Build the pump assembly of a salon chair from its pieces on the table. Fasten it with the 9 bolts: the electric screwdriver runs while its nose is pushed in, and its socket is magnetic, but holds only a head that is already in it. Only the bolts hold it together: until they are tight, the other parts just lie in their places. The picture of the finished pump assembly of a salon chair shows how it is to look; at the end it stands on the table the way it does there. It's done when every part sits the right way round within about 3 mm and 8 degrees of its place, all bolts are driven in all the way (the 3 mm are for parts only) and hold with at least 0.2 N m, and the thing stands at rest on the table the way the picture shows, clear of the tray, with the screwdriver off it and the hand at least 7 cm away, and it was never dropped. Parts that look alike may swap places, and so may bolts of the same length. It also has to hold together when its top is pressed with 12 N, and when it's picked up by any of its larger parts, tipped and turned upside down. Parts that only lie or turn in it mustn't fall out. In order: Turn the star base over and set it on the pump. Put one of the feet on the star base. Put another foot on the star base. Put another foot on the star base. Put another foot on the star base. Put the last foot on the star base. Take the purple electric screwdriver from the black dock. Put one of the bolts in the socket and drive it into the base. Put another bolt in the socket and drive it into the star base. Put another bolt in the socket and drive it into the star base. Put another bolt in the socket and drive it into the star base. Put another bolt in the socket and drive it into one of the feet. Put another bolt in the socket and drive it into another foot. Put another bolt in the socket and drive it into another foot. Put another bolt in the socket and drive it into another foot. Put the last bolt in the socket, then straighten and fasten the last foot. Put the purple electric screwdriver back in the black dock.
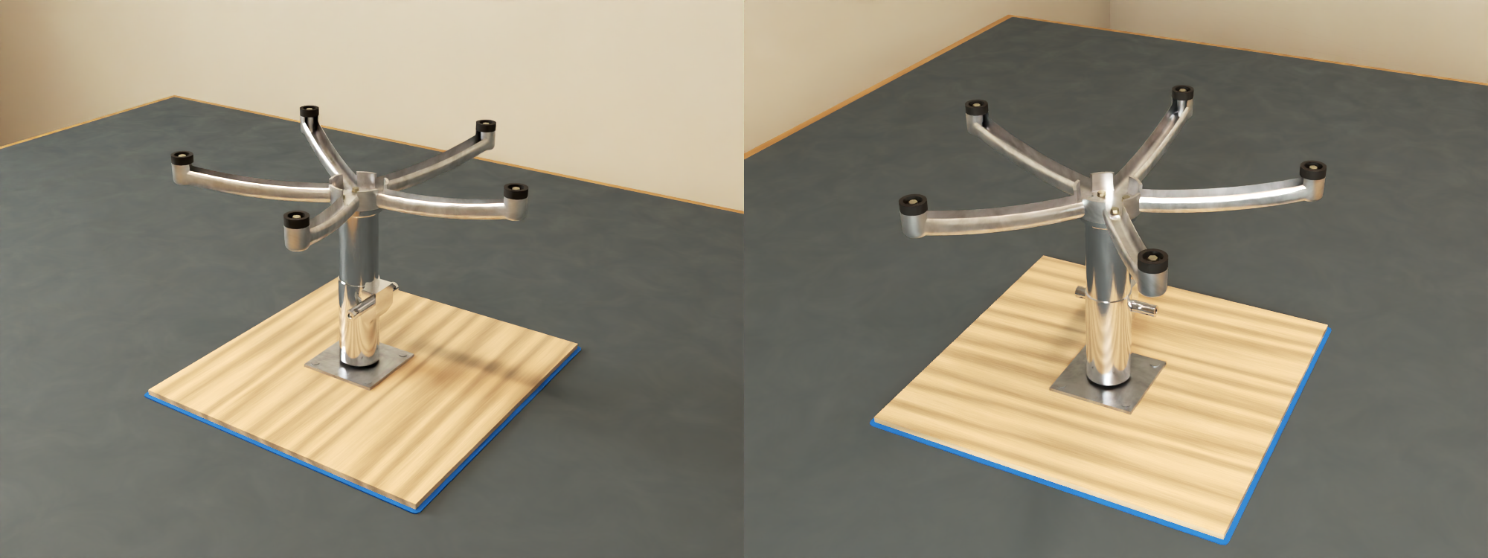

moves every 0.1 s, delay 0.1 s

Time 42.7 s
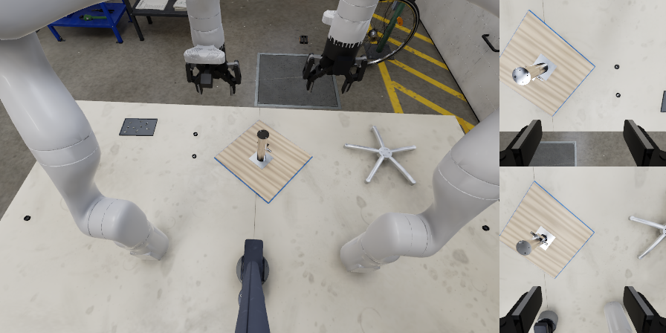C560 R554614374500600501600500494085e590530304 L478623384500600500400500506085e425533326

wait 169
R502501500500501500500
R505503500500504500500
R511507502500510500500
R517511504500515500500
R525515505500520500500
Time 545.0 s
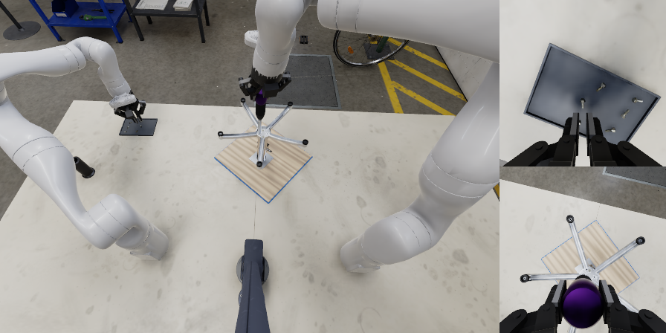C560 R509620377493593536598500519036e578530304 L381694425500600500409500459008e348591356

hold
R500499500500500499500
hold
hold
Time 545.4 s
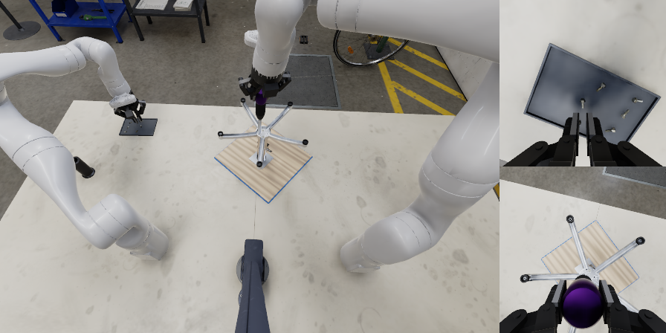C560 R509620377493593536598500519036e578530304 L381694425500600500409500459008e348591356

hold
hold
hold
hold
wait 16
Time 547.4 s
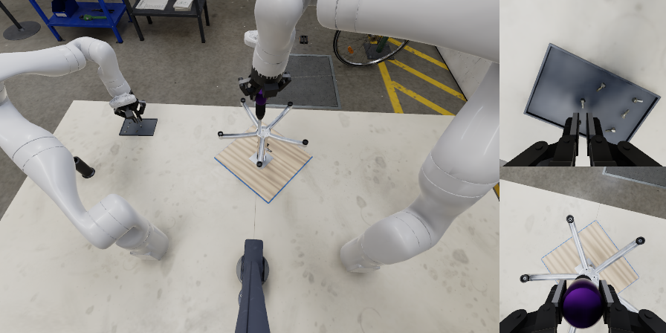C560 R509620377493593535598500519036e578530304 L381694425500600500409500459008e348591356

hold
hold
hold
hold
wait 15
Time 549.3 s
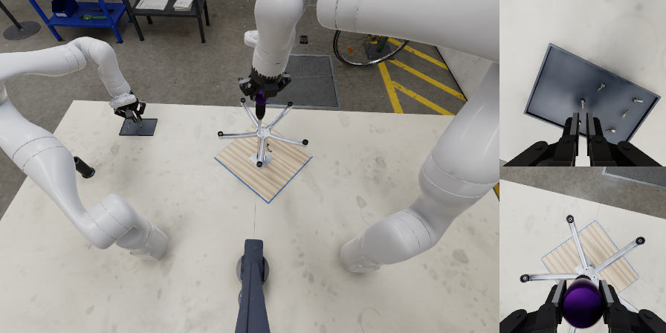C560 R509620377493593535598500519036e578530304 L381694425500600500409500459008e348591356

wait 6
R500503499
R500509499
R501511499
R501510500
hold
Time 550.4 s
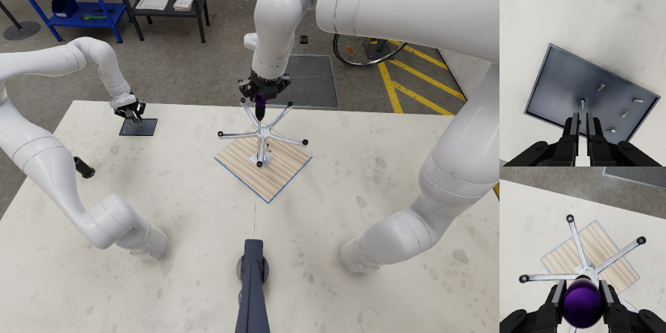C560 R509621377493593536598500519036e578530304 L381694425500600500409500459008e348591356

R501507500
hold
hold
hold
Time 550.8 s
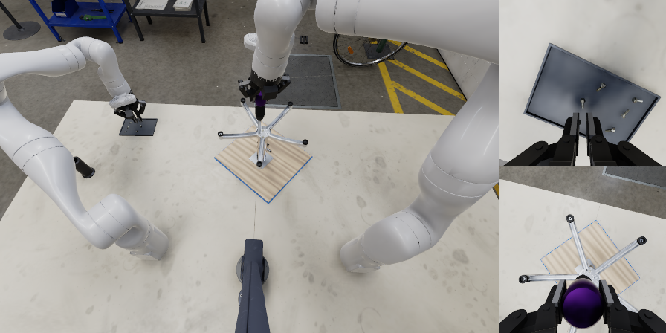C560 R509621377493593536598500519036e578530304 L381694425500600500409500459008e348591356

hold
hold
hold
R501508499
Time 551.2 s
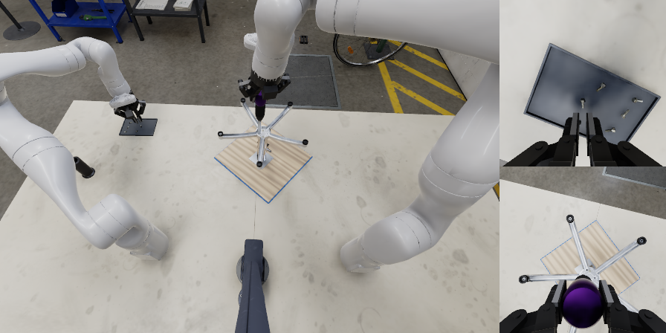C560 R509621377493593536598500519036e578530305 L381694425500600500409500459008e348591356

hold
L500502500
L500504499
L501507499
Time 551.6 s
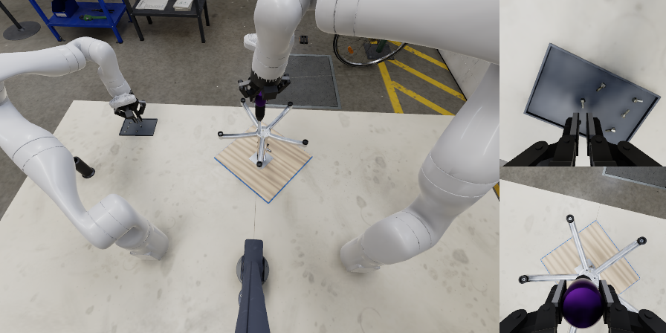C560 R509622377493593536598500519036e578530304 L381694425500600500409500459008e348592356

L501509499
L501509499
L500508499
L500506499
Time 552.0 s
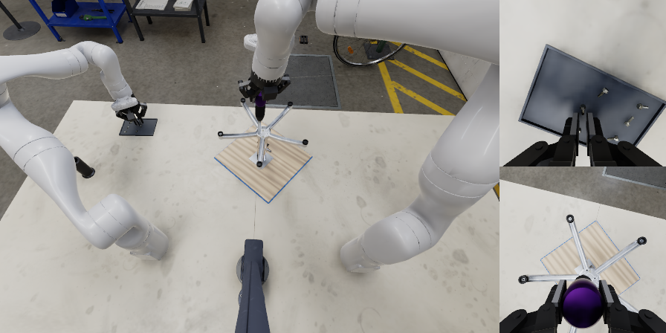C560 R509622377493593537598500519036e578530304 L381698424500600500409500459008e348593357

L500504499
L500503500
L500503500500500500495
R501507499
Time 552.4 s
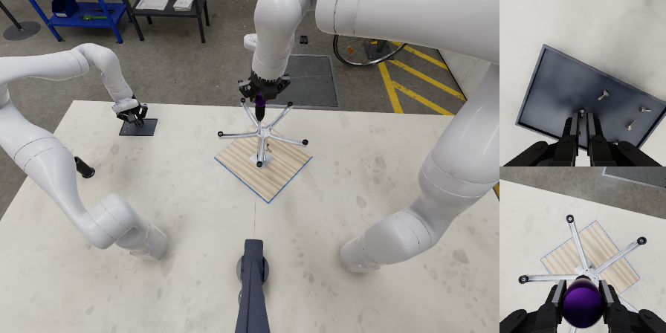C560 R509622377493593536598500519036e578530305 L381699424500600500409500459008e347594357

R501507500
R501508500 L500503500500500500494
hold
R501507499
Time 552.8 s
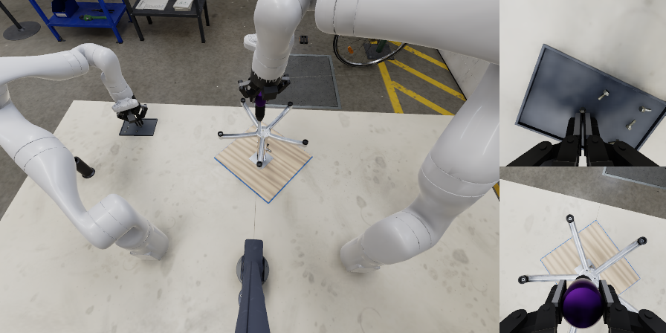C560 R509622377493593536598500519036e578530305 L381699424500600500409500459002e347594357

hold
R501508499
hold
hold
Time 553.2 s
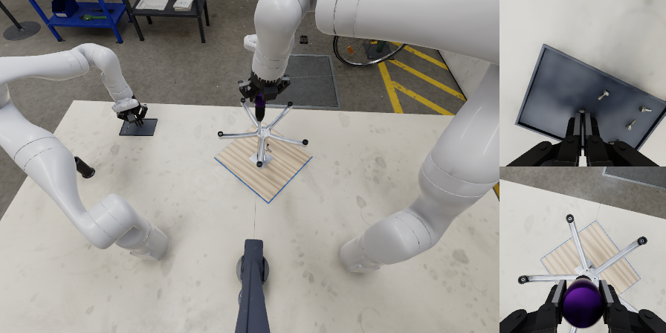C560 R509622377493593537598500519036e578530304 L381699424500600500409500459002e347594357

hold
R501508499
hold
hold
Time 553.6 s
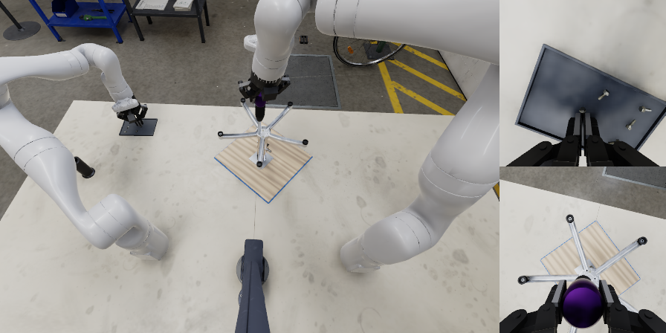C560 R509622377493593537598500519036e578530304 L381699424500600500409500459002e347594357

hold
R501508499
hold
hold
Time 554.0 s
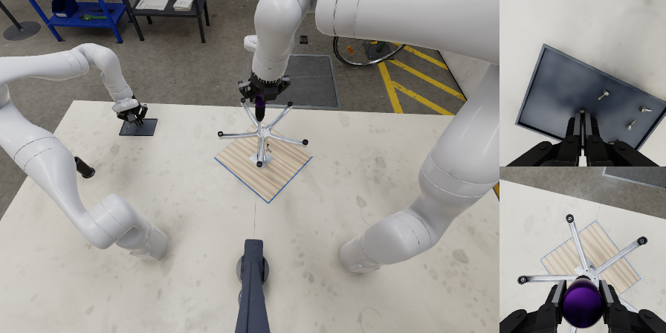C560 R509622377493593537598500519036e578530304 L381699424500600500409500459002e347594357

hold
hold
hold
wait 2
R501509499
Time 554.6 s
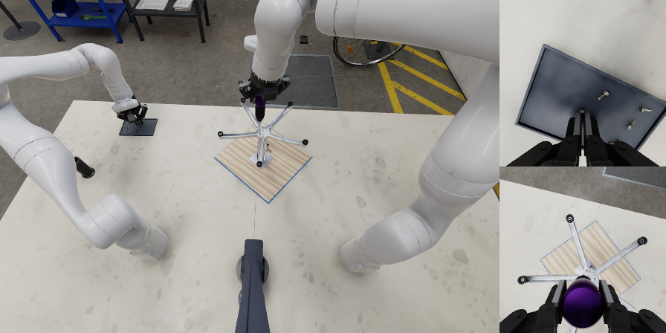C560 R509622377493593537598500519036e578530304 L381699424500600500409500459002e347594357

hold
hold
hold
hold
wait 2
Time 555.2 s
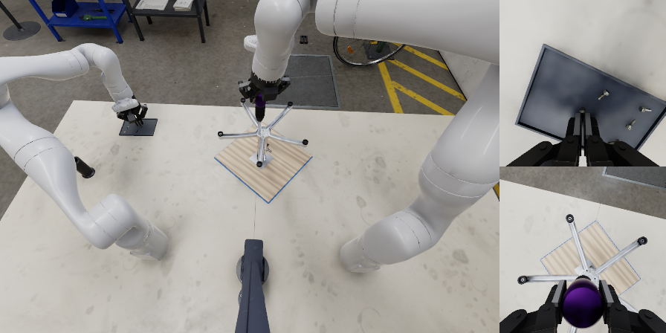C560 R509622377493593537598500519036e578530304 L381699424500600500409500459002e347594357

hold
hold
hold
hold
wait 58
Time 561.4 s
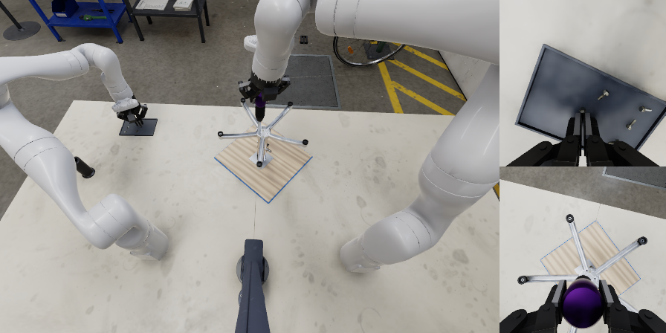C560 R509622377493593537598500519036e578530304 L381699424500600500409500459002e347594357

hold
hold
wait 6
R501508499 L501501499
R501507499 L502499499500499499500
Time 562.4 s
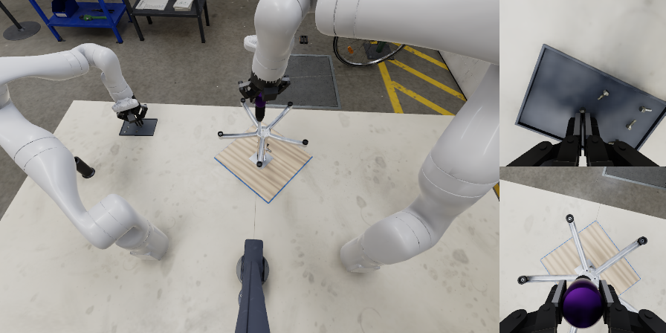C560 R509622377493593537598500519036e578530304 L381699424500600500409500459002e347594357

R501504499 L506494497499498497500
R501500499 L511487495498496494500
R500495499 L519481491497493490500e494500492
R498490499 L528477486495489485500
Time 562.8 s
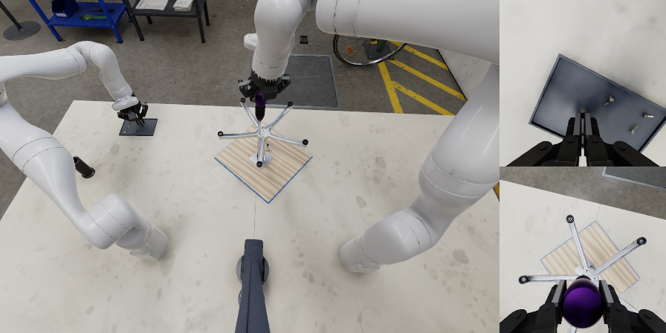C560 R509621377493593536598500519036e578530304 L385695422506600498411505455002e347593356

R492481501 L536475483493487482500
R483475503499499500500 L540474482491486479500
R474477505500497500500 L543474481489486478500e486515490
R463480507500496500500 L542473480488486477500
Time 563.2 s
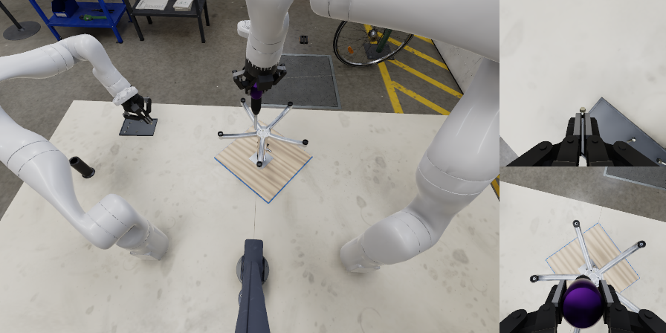C560 R504614378493593535598500520036e576531306 L400685415533594491425520437002e343593351

R455483508500495500500 L543472480487487477500
R452487509500494500500 L542472480486487478500
R451489509501493501500 L544473480484488478500
R451492509501493501500 L542473481484489479500
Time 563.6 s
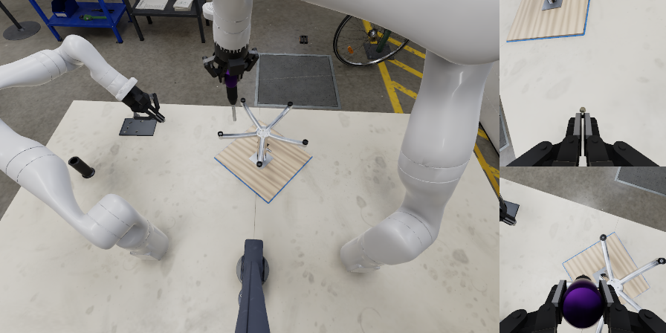C560 R486607382490594534596500528036e565536318 L417673406562577484447526419002e337600347

R453496509501494501500 L542473481483490479500
R459499508501495501500 L543474480483490479500
R467500506501496501500 L543476480483492480500
R477501504 L544477480483493481500e491533498
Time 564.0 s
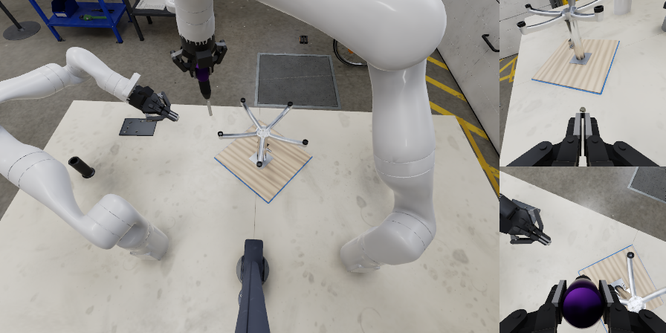C560 R467606385487593533593500536036e549545327 L435662398584551479466517407002e333608345

R487501503 L542479482484494483500
L537483484487496485500
L530488488490497489500
L522494491493498493500
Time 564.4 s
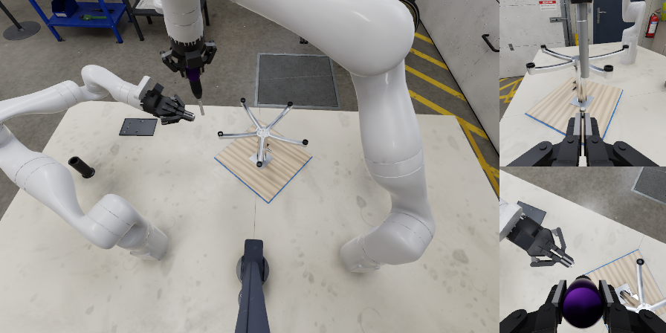C560 R462607387486593534593500537036e543549329 L452655390594526477475502403002e331619345

L513497495496499496500
R500499500 L506499498
hold
hold
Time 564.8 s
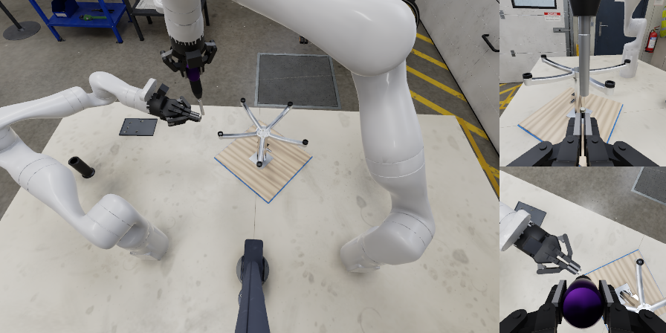C560 R462606387486593534593501537036e544549328 L456653388595520477476498403002e331624346

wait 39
L501500499
L503499499
L505498498
L506496498
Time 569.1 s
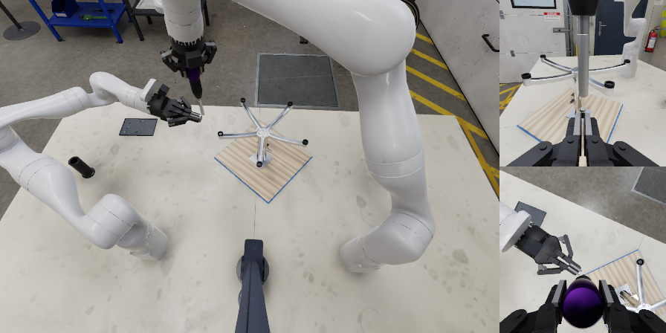C560 R462607387486593534593500537036e544549329 L457653388595520477476498403002e331624347

L506496498
L504497499
L502496499
L501495500
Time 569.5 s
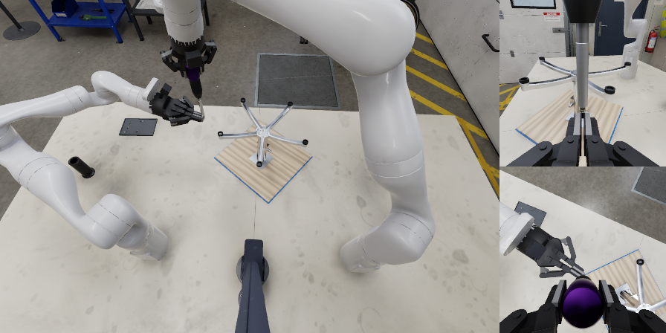C560 R462607387486593534593500537036e544549329 L459652387595521476476498403002e332623347

L500495500
hold
L499498501
L499499500
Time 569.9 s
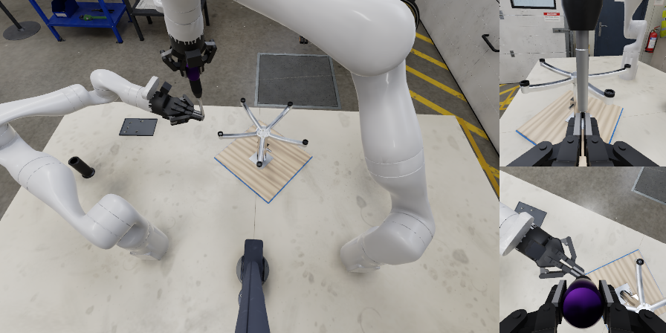C560 R462606387486593534593501537036e544549328 L459650387595521477476498403002e332621347

L500499498
L501499498
L502499499
L502499501
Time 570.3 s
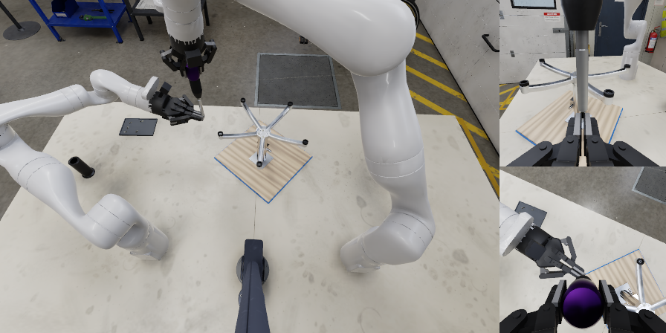C560 R462606386486593533593501537036e544549329 L459650387595521477477498403002e331621347

L501499502
L499499503
L498499501
L497499500
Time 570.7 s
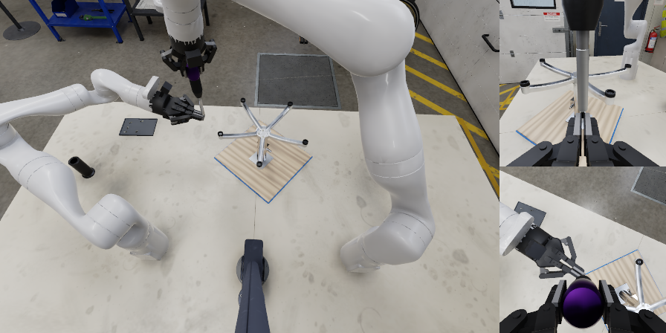C560 R462606387486593534593500537036e543549328 L460650387595521476476498403002e332621348

L498499498
L500498497
L501498497
hold
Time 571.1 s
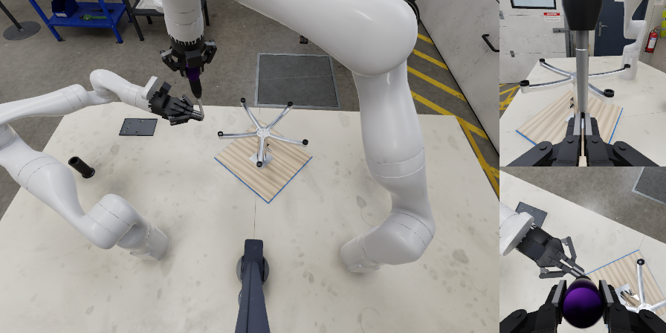C560 R462606386486593534593501537036e544549329 L459650387595521477477498403002e331621347

hold
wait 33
L501498501
L501496502
L501495502
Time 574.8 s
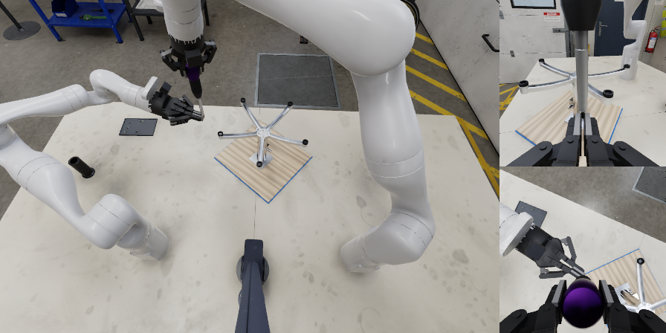C560 R462606386486593533593501537036e544549329 L459650387595521477476498403002e331621347

L501494501500500499500
L501495500500500498500
L501495500499500495500
L501497499498500491500
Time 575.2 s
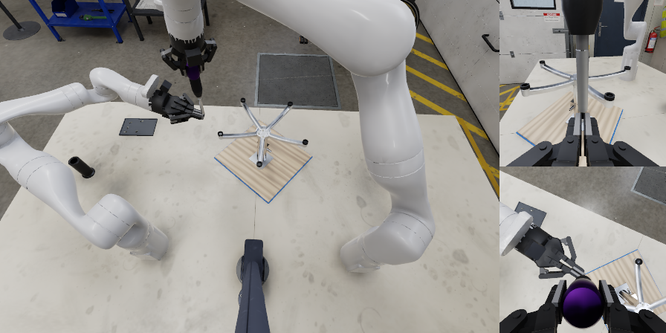C560 R462605386486593534593500536036e543549328 L460649387595520476476499403002e332621347

L502499499498500489500
L502500499498500488500
L502499500497500489500
L502498500498500493500
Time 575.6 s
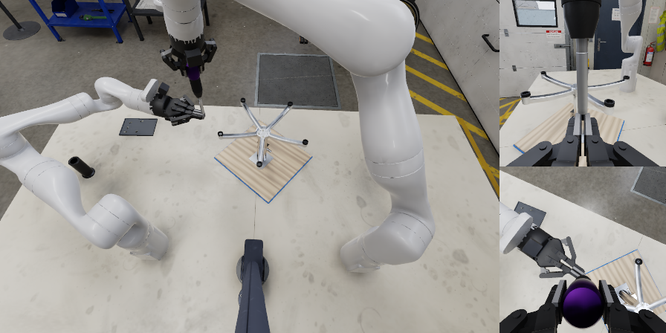C560 R462605386487593534593500537036e543549328 L460649387597506476476499403002e331634347

L501500500
L501502499500500499500
L500503500
hold
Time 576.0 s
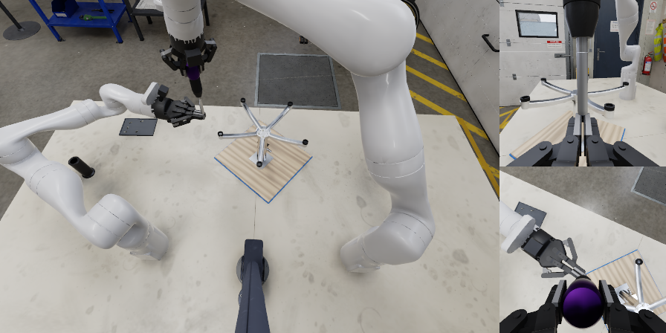C560 R462605386486593534593500537036e543549328 L461649387597500476476499403001e331639347

hold
hold
hold
hold
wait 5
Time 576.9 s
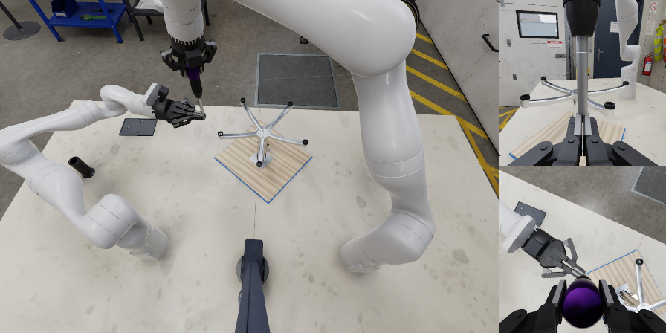C560 R462606387486593534593500537036e544549328 L461650387597500476476499403001e331640347

hold
hold
hold
hold
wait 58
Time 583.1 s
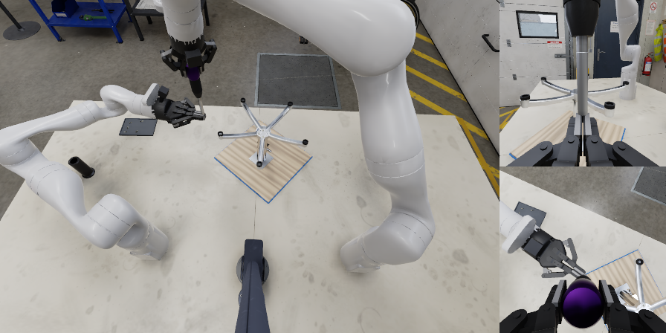C560 R462606387486593534593500537036e544549328 L461650387597500476476499403001e331640347

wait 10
L500499500500500500514
L500499500500500500509
hold
hold
hold
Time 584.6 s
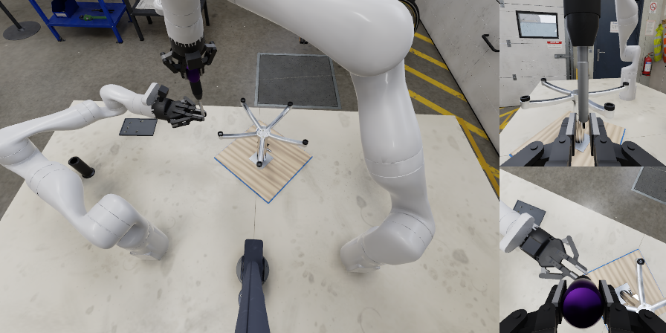C560 R462607387487593534593500537036e543549329 L461649387597500476476499403015e331640347

hold
L500501500
hold
L499501500
L497501500
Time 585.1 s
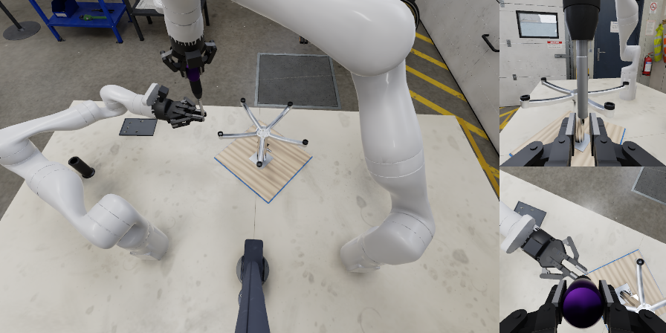C560 R462607387486593534593500537036e544549329 L461650387597500476476499403015e331640347

R500498500 L494502502498499501500
R501496500 L492502503494499503500
R505493500 L493501503490499506500
R512491500 L494500502484499509500
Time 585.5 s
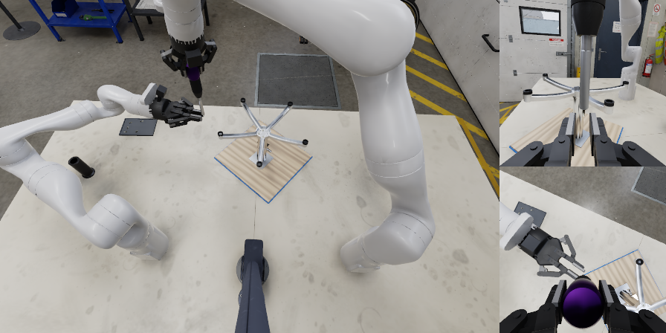C560 R462606387486593534593500537036e544549329 L458650388597501477477492403015e330638346

R522490500 L496499502479499512500
R533494500 L498500502476498514500
R542497500500501500500 L500502502474498516500
R547501499500502500500 L499504502474497516500
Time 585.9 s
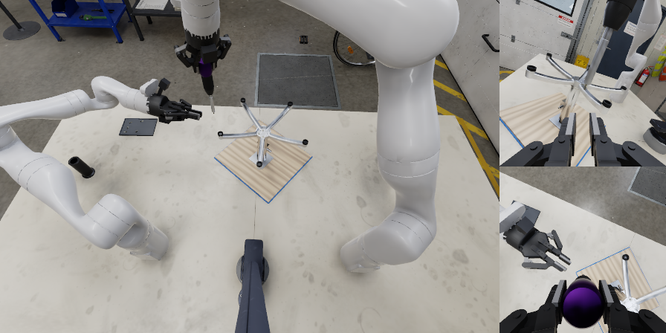C560 R474603387486593534593500536036e552544326 L457651388597513477484458410015e331622347

R549505496499504500500 L498506503474495516500
R550509493499506500500 L496509503474494516500
R550511490500507500500 L495510502474493516500
R549512487500508500500 L493512503475492516500
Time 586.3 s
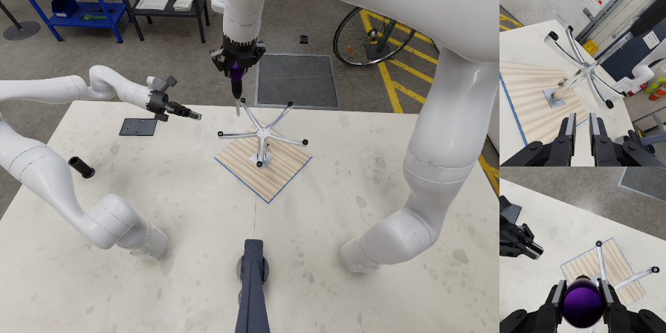C560 R494606384488593535595501530036e570535317 L455654389593527476504425434015e338602349

R545513487500508499500 L493513503475492516503
R538513487500508499500 L491514503476491516503
R530512489500508499500 L491514503476489517496
R520509493500506500500 L489515504477488517500
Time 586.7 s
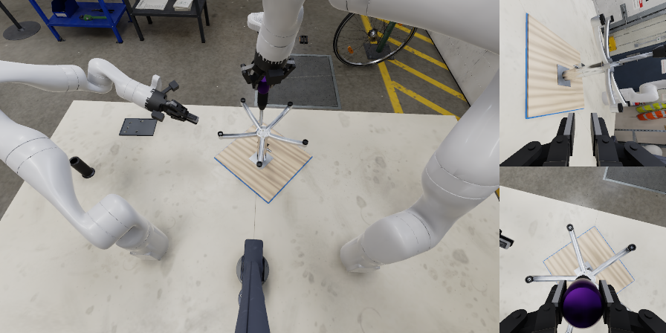C560 R512612378492593537598501518036e580530303 L451660390588540476532411467018e346587352

R511506496499504500500 L489515504477488516500
R505502498 L487516504478487517500
L487516504478486517500
L485516504479484517500e521481503
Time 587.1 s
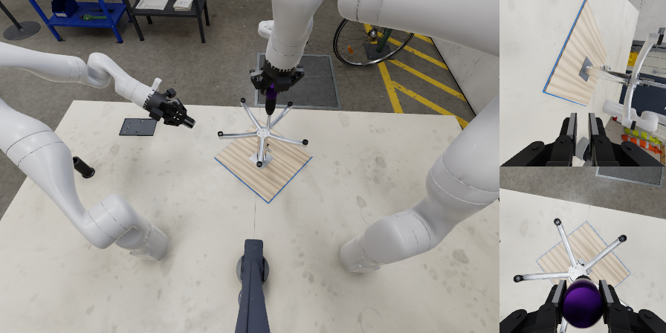C560 R517615377494593537599501513036e582529299 L446666391581554476556418506013e357576354

R500499500 L484517504480483516500
L483516505481483516503
L482516506481482517500
L481514507482481517500
